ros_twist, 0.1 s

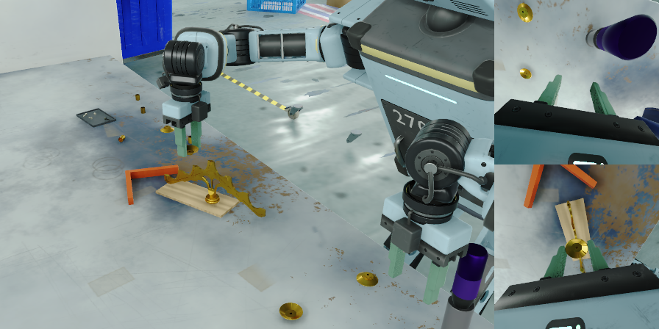R 484 -356 890, 0 0 -100, -92 -40 0, 40. L 446 259 925, -1 -1 -100, 0 100 -1, 55. Base. Camera 975 624 1442, -48 -73 -48, -84 55 1

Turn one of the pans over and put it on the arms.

right_twist: {linear: {x: -0.015, y: 0.047, z: -0.036}, angular: {x: 0.00, y: 0.00, z: 0.00}}
right_gripper: {position: 0.034}
left_twist: {linear: {x: 0.000, y: 0.000, z: 0.000}, angular: {x: 0.00, y: 0.00, z: 0.00}}
left_gripper: {position: 0.055}
cmd_vel: {linear: {x: 0.000, y: 0.000}, angular: {z: 0.00}}
